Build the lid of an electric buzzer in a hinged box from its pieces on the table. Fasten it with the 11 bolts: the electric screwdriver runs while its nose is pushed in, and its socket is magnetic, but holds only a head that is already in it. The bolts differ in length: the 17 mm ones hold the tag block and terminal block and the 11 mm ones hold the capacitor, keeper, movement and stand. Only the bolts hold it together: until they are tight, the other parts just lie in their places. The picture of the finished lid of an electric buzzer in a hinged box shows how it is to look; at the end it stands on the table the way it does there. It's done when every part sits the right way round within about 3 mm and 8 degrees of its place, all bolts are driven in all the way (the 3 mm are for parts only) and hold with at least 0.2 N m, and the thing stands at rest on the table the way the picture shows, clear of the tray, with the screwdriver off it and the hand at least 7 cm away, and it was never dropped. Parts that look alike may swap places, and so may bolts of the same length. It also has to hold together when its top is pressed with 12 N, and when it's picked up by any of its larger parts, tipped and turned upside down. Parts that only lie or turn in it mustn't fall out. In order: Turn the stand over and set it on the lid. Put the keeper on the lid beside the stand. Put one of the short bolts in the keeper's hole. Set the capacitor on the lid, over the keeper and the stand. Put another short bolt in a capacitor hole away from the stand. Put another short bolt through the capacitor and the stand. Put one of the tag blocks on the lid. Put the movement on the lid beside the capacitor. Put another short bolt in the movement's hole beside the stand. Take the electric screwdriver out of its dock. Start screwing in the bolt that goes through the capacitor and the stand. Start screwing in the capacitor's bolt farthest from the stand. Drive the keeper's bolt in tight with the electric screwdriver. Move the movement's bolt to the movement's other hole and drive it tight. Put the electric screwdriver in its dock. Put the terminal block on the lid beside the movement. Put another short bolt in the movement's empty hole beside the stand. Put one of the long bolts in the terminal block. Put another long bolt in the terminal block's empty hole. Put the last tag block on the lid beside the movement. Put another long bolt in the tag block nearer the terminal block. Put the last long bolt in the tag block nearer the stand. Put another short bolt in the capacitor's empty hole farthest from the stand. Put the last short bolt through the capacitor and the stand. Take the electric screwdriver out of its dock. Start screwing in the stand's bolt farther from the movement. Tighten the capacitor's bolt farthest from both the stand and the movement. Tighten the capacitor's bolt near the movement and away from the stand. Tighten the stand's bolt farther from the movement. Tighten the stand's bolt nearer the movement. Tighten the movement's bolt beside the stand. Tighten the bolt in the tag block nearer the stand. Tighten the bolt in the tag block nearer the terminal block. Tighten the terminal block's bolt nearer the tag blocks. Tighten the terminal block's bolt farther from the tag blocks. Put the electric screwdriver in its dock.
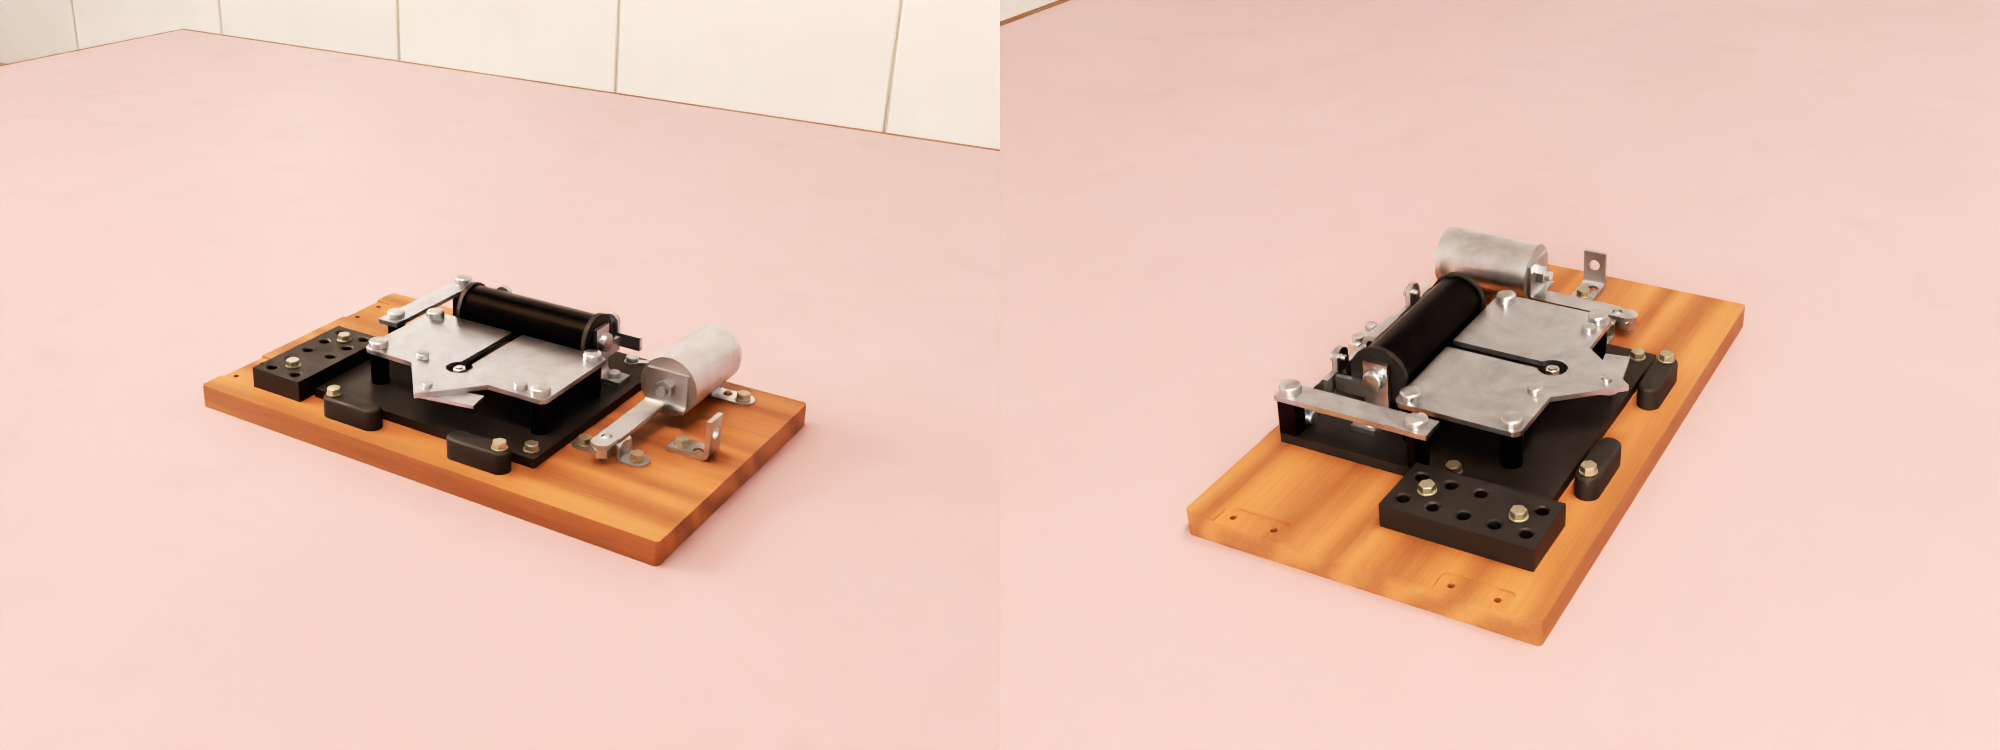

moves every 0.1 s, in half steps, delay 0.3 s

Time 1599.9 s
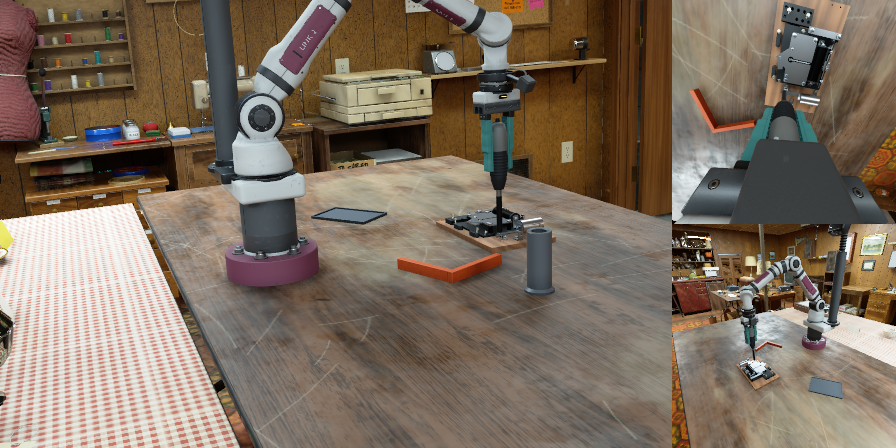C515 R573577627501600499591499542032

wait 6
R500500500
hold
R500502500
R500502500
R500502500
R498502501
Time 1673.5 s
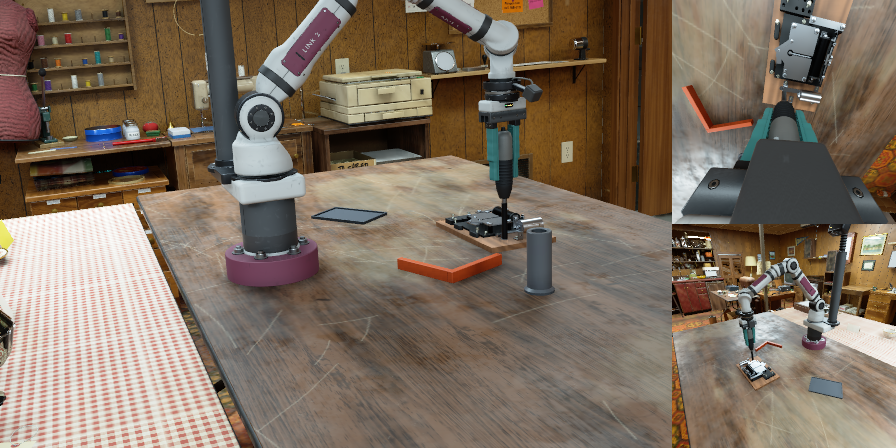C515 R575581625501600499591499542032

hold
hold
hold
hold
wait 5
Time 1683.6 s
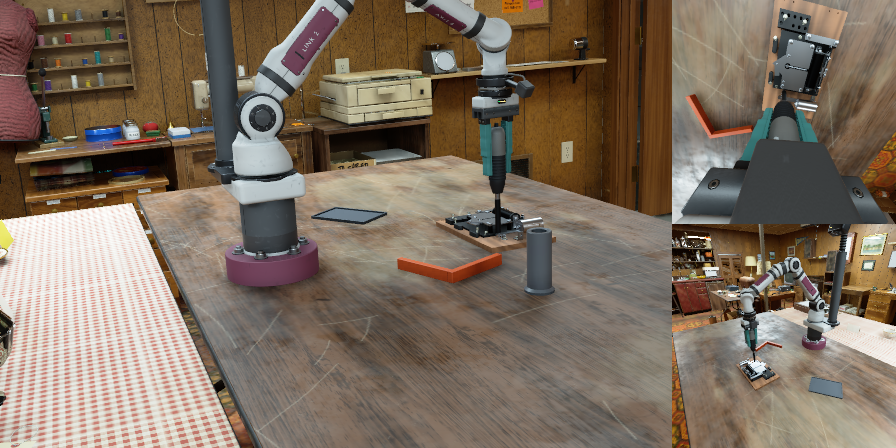C515 R573580631501600499591499541032

R500508500
hold
hold
R500506500
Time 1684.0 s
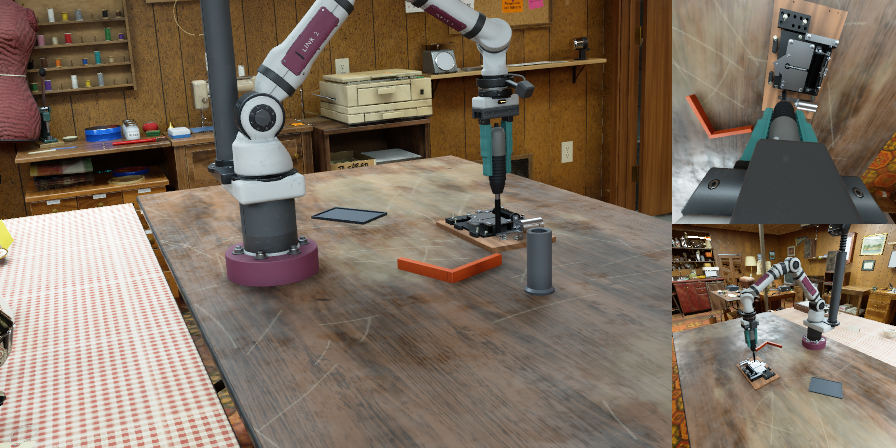C515 R573580631501600499591499541032

R500508500
hold
R500508500
hold
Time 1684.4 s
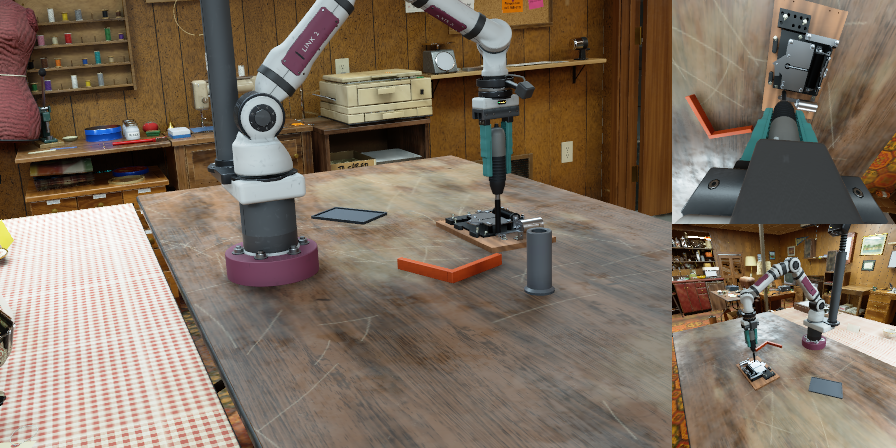C515 R573580631501600499591500541032

R499508498
hold
R500508500
hold
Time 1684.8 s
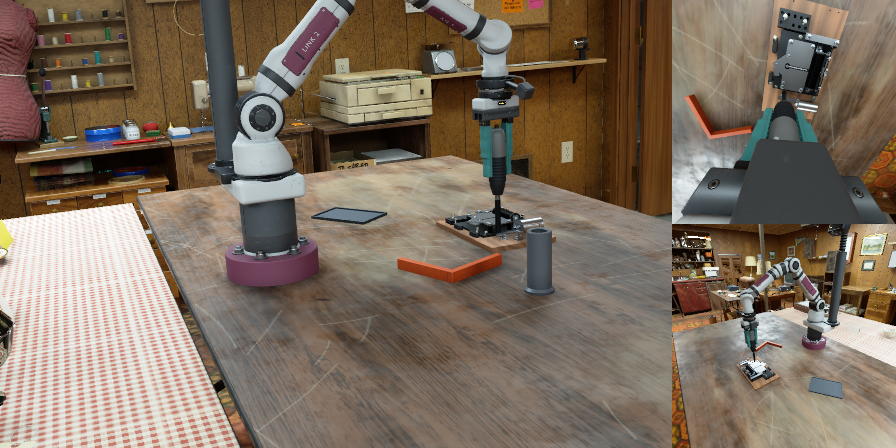C515 R573580631501600499591500541032

R500510500
hold
hold
hold
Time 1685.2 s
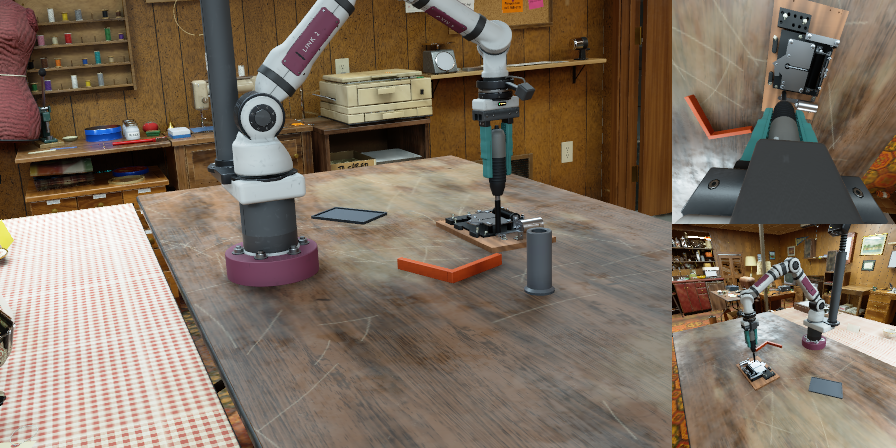C515 R573581631501600499591500541032

hold
hold
hold
hold
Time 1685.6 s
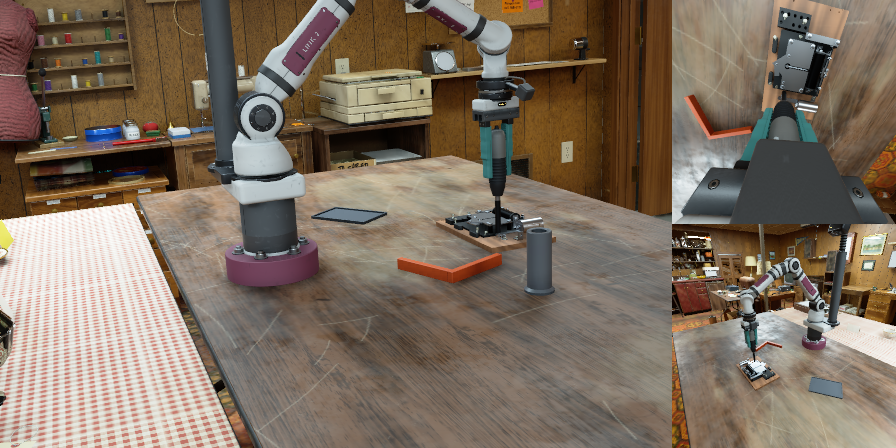C515 R573581631501600499591500541032

hold
hold
hold
hold
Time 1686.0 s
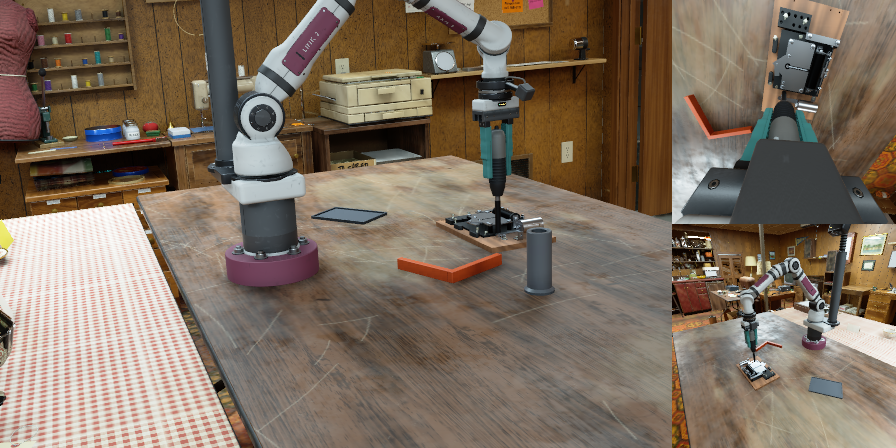C515 R573581631501600499591500542032

hold
hold
hold
hold
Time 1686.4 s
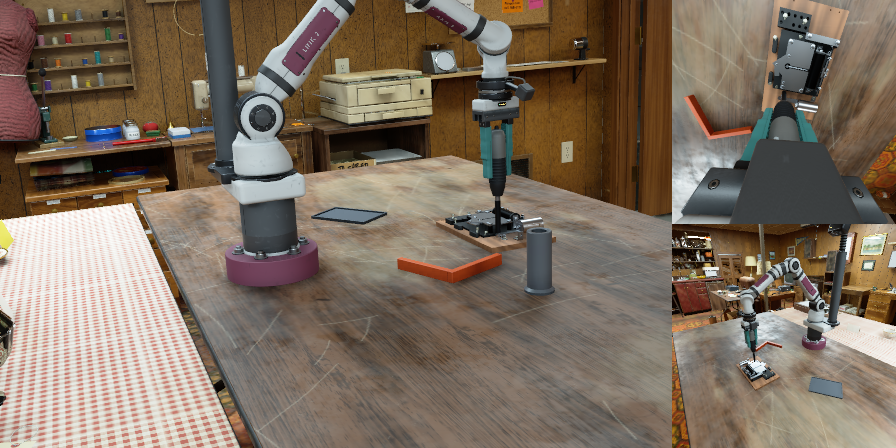C515 R573581631501600499591500542032

hold
hold
hold
hold
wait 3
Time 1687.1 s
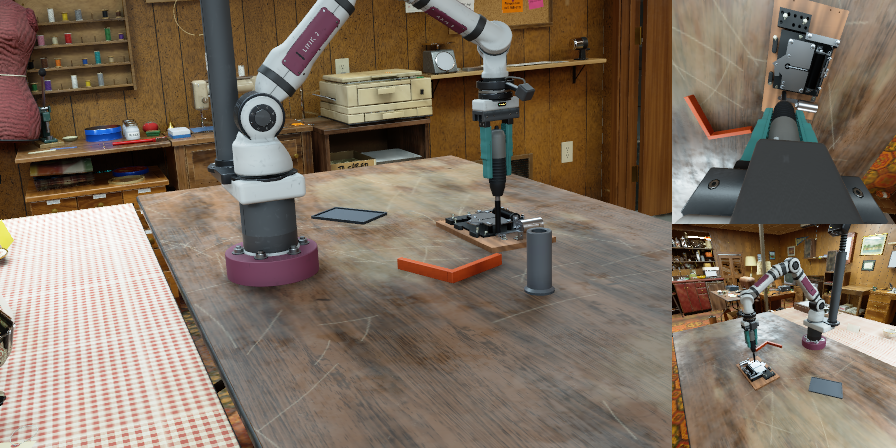C515 R573581631501600499591500541032

hold
hold
hold
hold
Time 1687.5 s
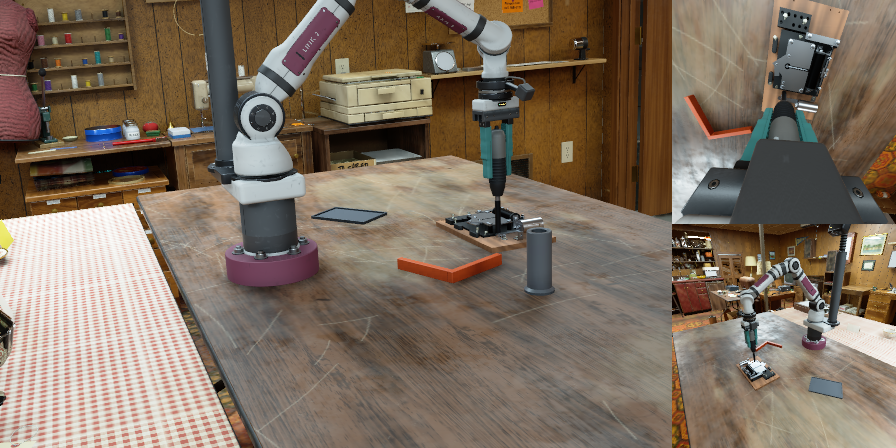C515 R573581631501600499591500541032

hold
hold
hold
hold
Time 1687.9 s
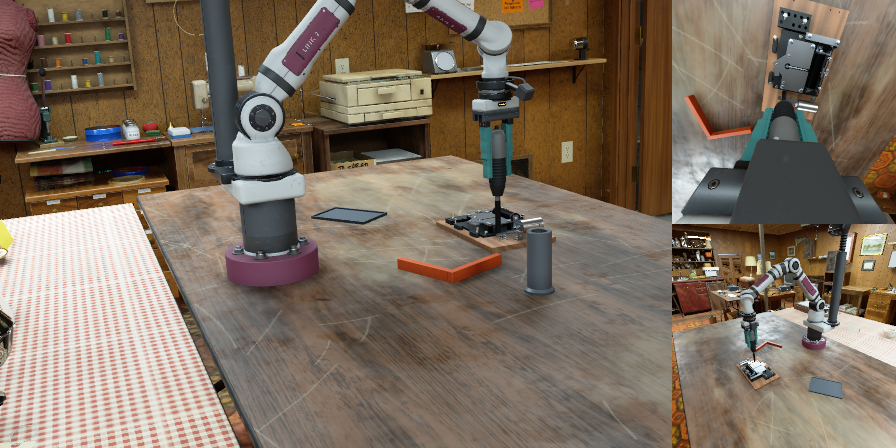C515 R573581631501600499591500541032

hold
hold
hold
hold
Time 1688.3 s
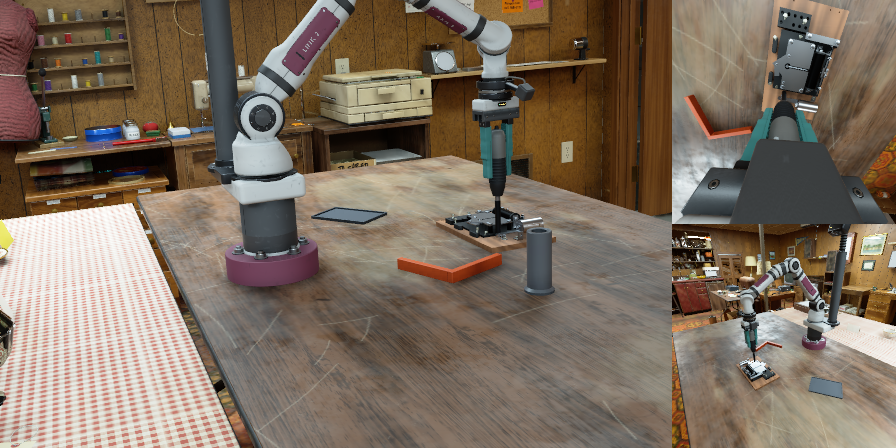C515 R573581631501600499591500541032

hold
hold
hold
hold
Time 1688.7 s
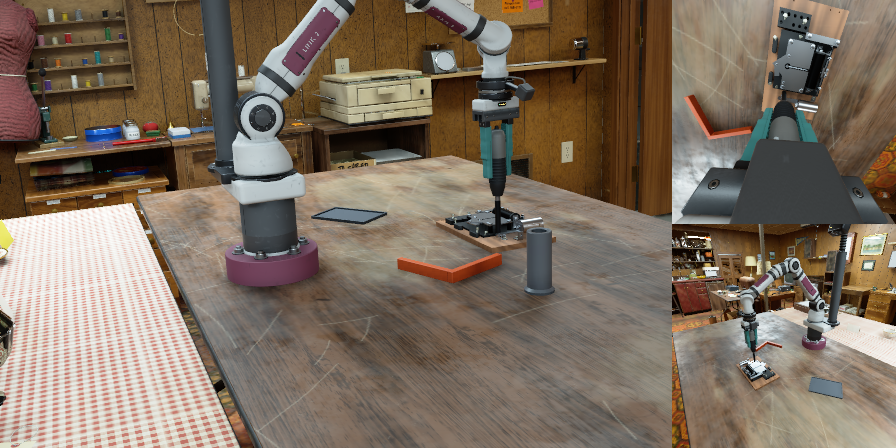C515 R573581631501600499591500541032

hold
hold
hold
hold
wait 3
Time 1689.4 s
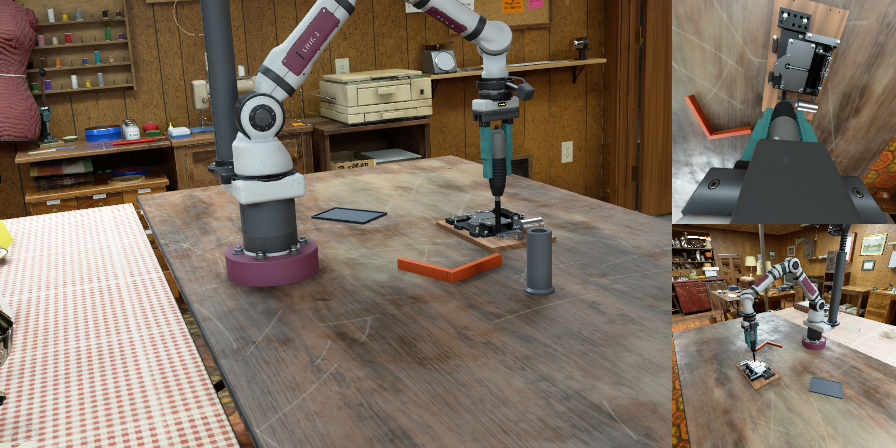C515 R573581631501600499591500541032

hold
hold
hold
hold
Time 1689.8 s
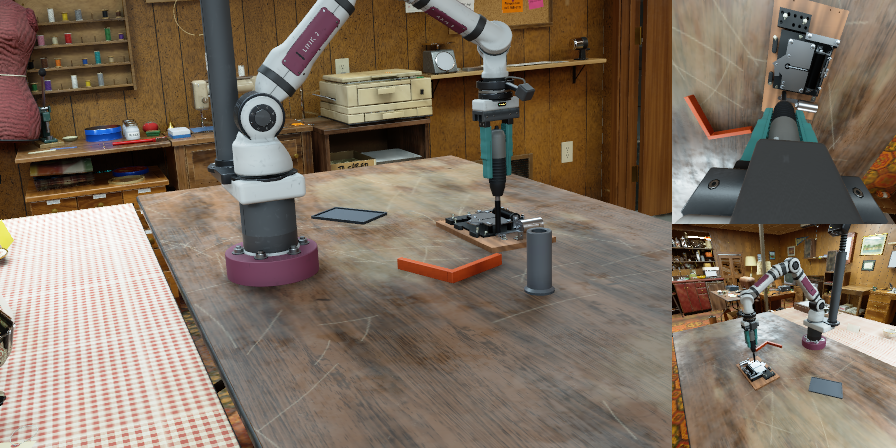C515 R573581631501600499591500541032

hold
hold
hold
hold
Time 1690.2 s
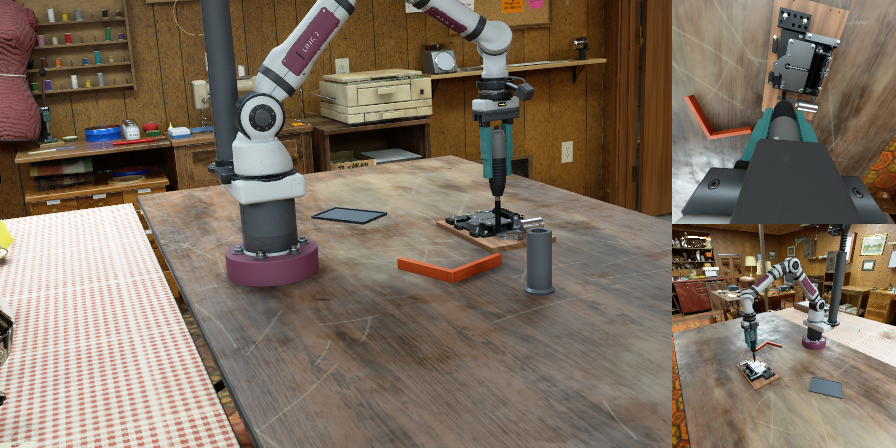C515 R573581631501600499591500541032

hold
hold
hold
hold
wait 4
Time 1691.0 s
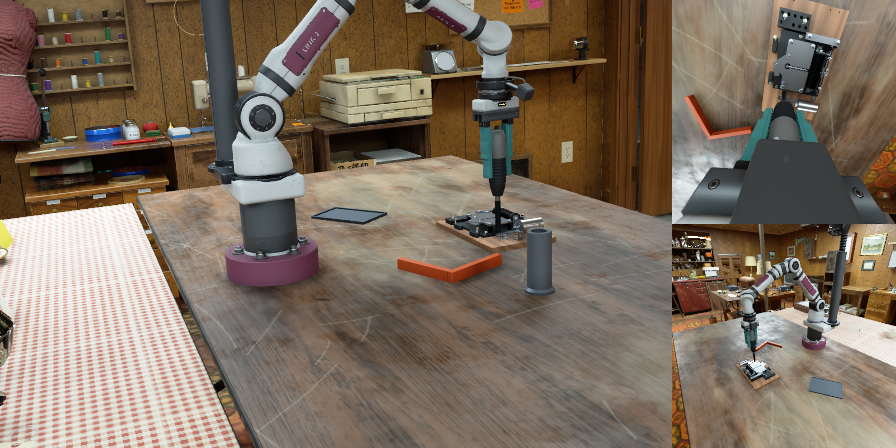C515 R573581631501600499591500541032

hold
hold
hold
hold
hold
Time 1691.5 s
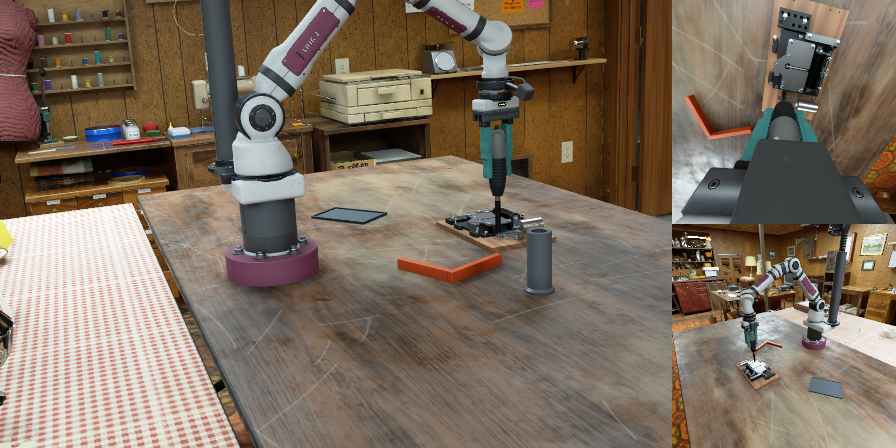C515 R573581631501600499591500541032

hold
hold
hold
hold
hold
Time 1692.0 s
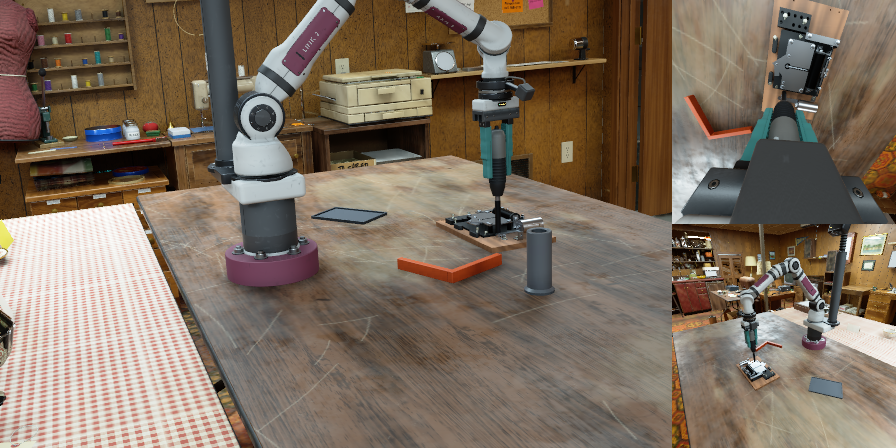C515 R573581631501600499591500541032

hold
hold
hold
hold
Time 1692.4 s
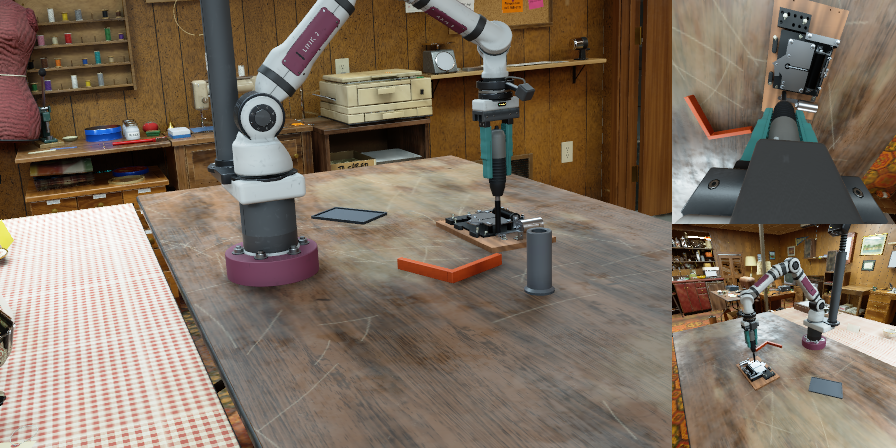C515 R573581631501600499591500541032

hold
hold
hold
hold
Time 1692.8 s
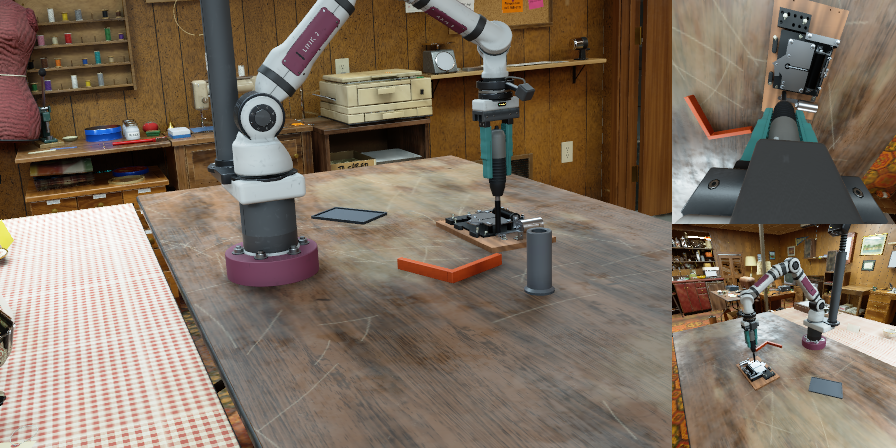C515 R573581631501600499591500541032

hold
hold
hold
hold
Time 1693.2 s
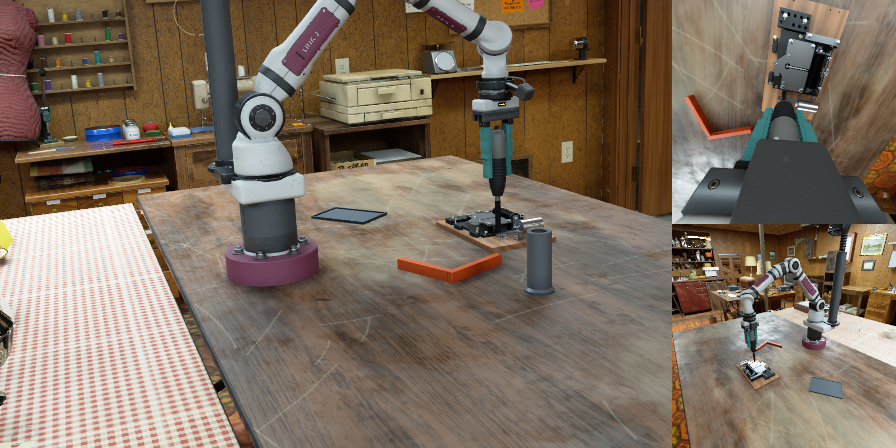C515 R573581631501600499591500541032

hold
hold
hold
hold
hold
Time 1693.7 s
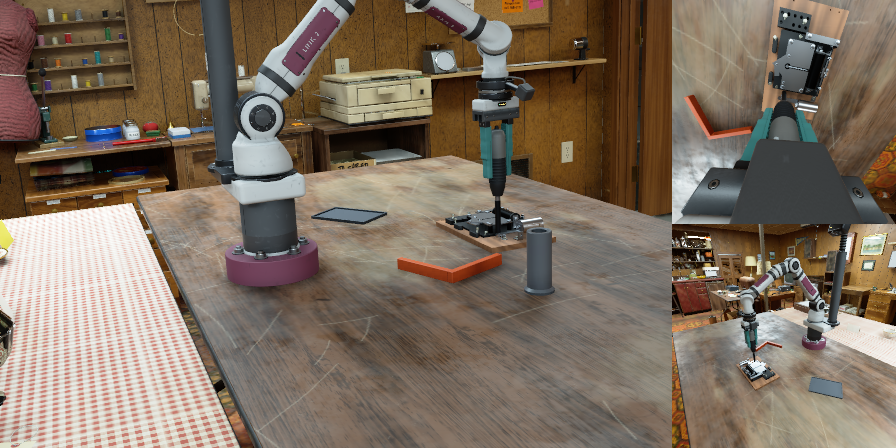C515 R573581631501600499591500541032

hold
hold
hold
hold
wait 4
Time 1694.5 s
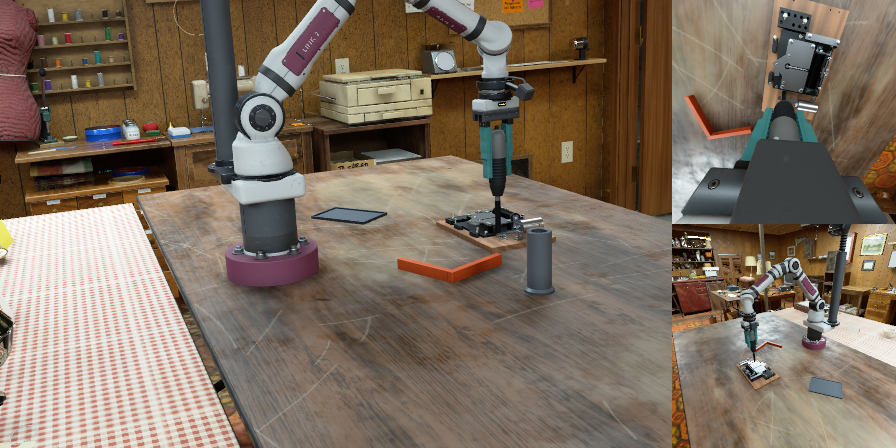C515 R573581631501600499591500541032

hold
hold
hold
hold
hold
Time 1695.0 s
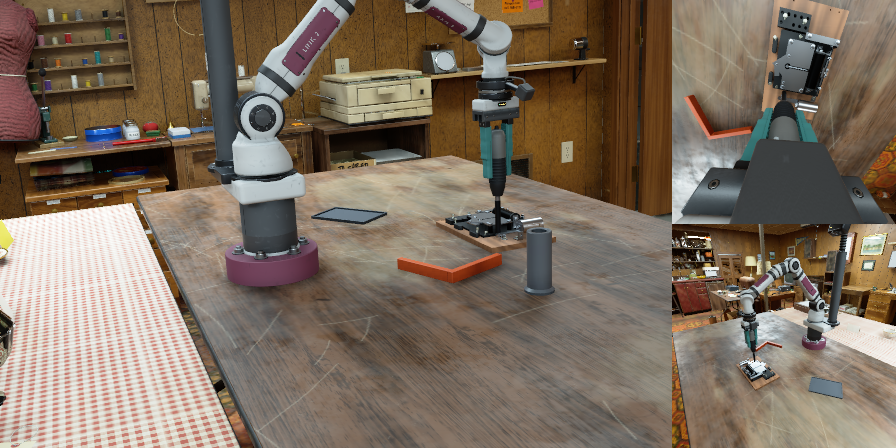C515 R573581631501600499591500541032

hold
R498504501
R498500501
R499498498500498500500
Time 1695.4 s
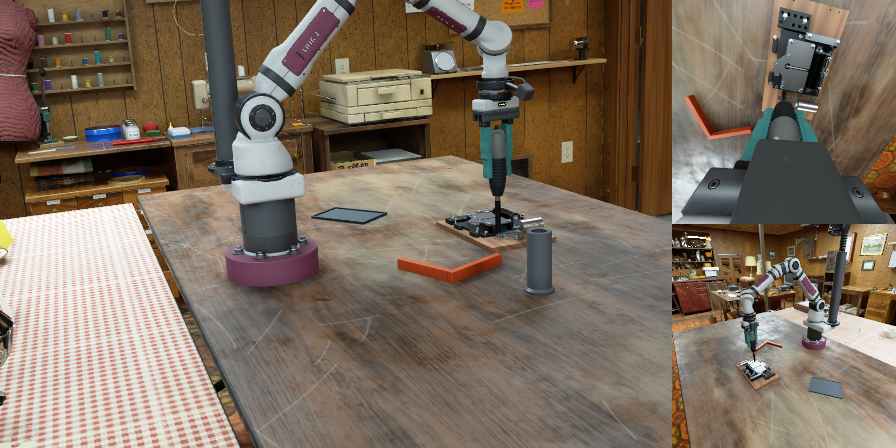C515 R573581631501600499591500541032

R500498500502494499500
R500498500500494500500
R500498500500496500500
R500494500
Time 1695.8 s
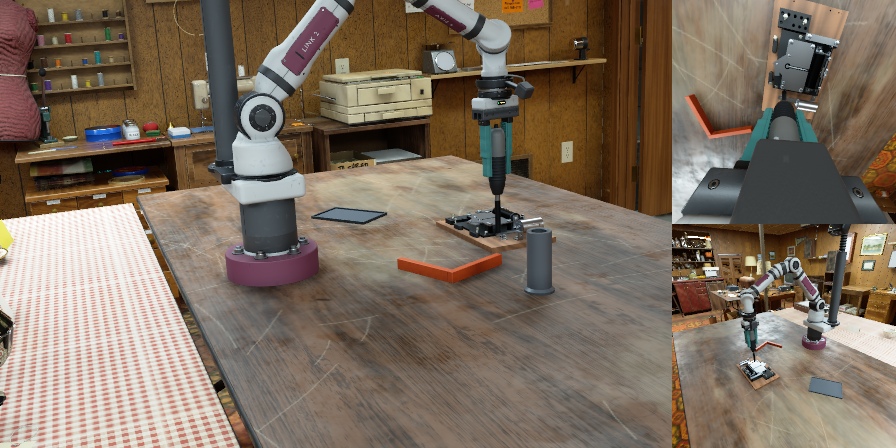C515 R573580631501600499591499542032

R500492500
R494486499
R484478495500502500500
R473476490500504500500
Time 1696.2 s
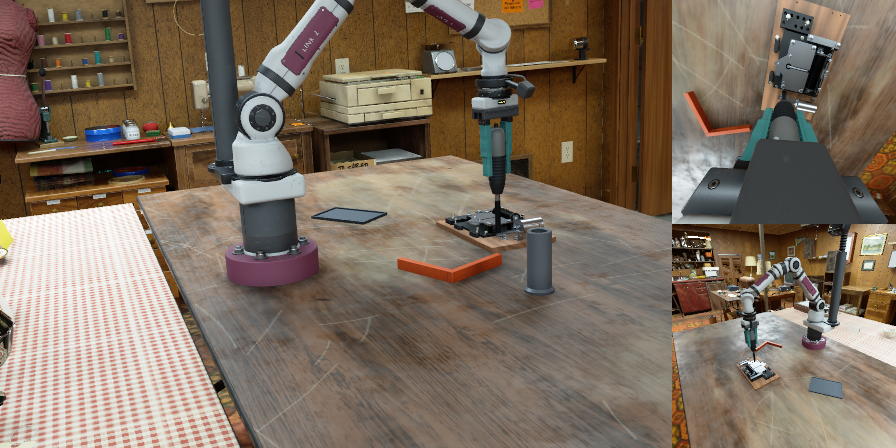C515 R573580631501600499589499545032

R465484489500504500500
R466492490500504500500
R475498493
R488500497
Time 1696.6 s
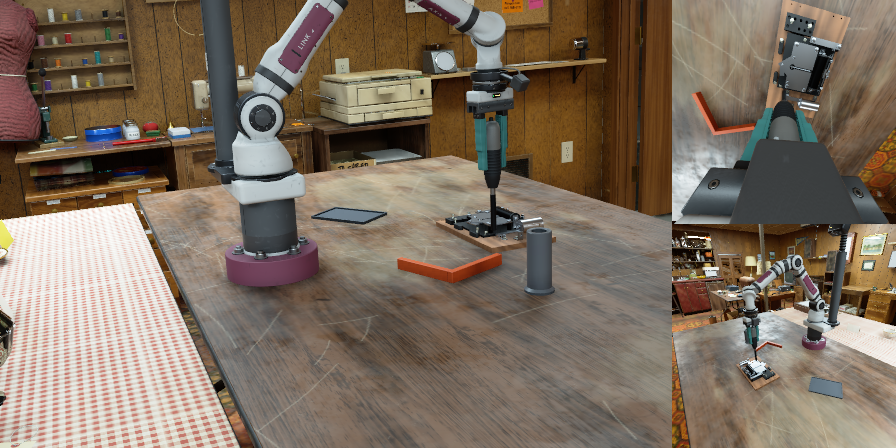C515 R570576630502600499590499543032

R496500498
hold
hold
hold
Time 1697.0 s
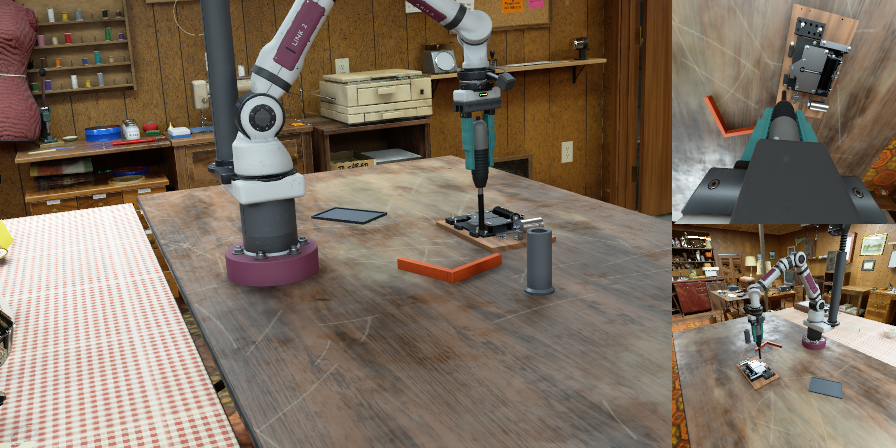C515 R564576628502600499591498542032

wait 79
R502496503
R506494508
R512496516
R515502521
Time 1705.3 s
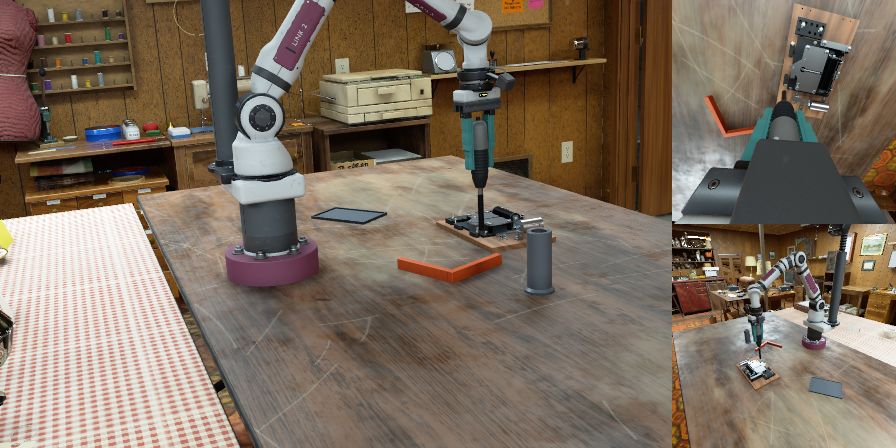C515 R564576628502600499591499542032

R512506516
R506506508
R501504502
R499504498
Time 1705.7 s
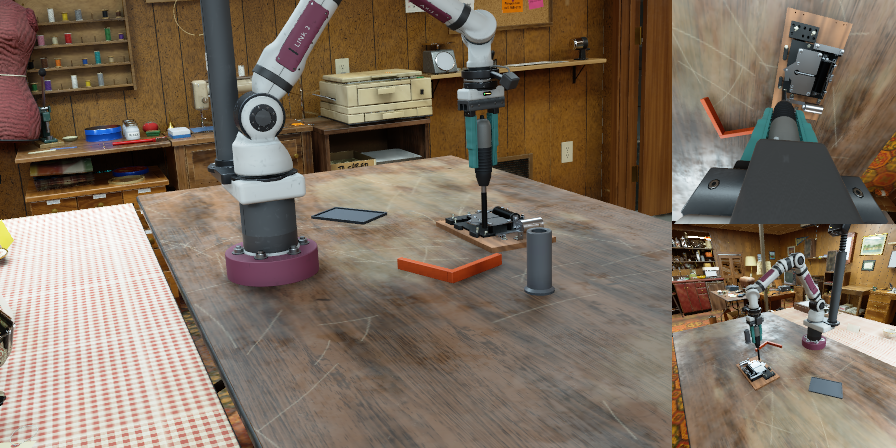C515 R567576632501600499591499542032

hold
R500502500
hold
R500500500
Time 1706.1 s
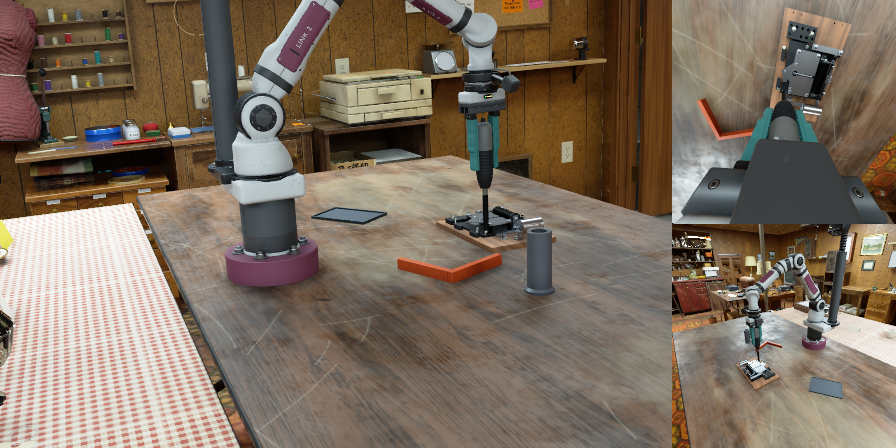C515 R567577632502600499591499542032

R500500500
R499500498
hold
R497500500
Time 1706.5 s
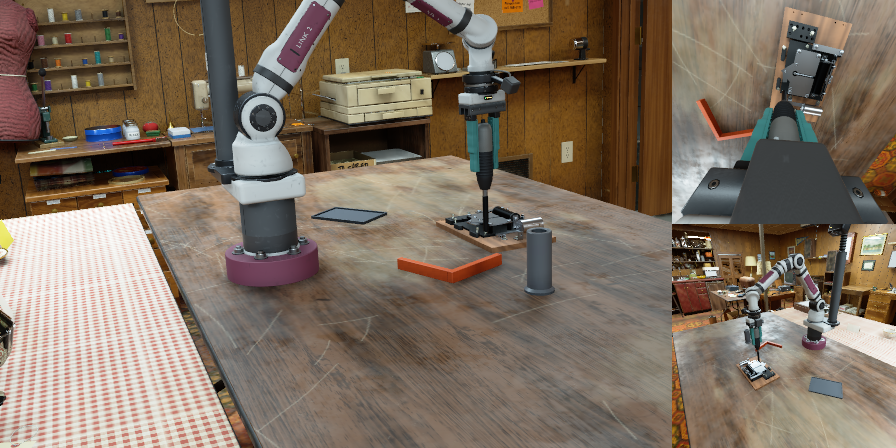C515 R567578632502600499591499542032

hold
R500502500
R500502500
hold
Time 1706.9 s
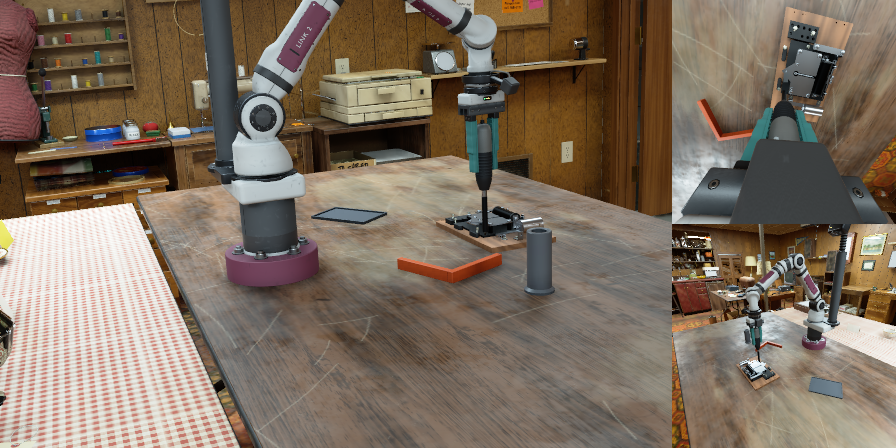C515 R567578632502600499591499542032

R500502500
hold
hold
hold
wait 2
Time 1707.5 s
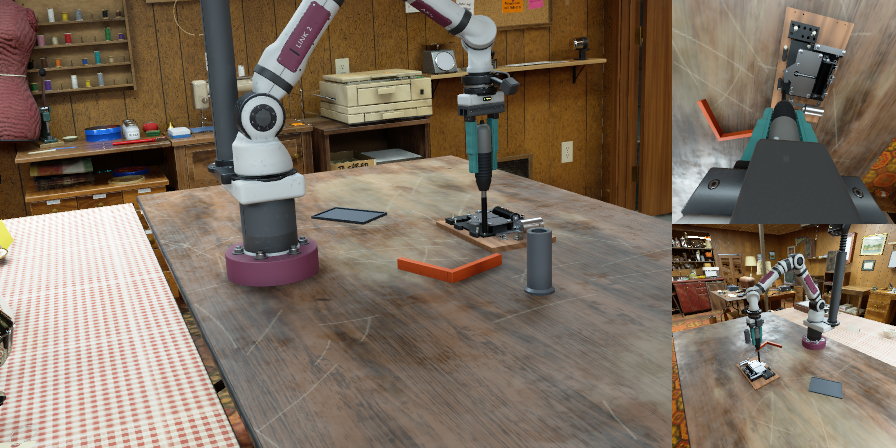C515 R567578632502600499591499542032

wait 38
R500504500
hold
R500506500
hold
hold
hold
hold
hold
hold
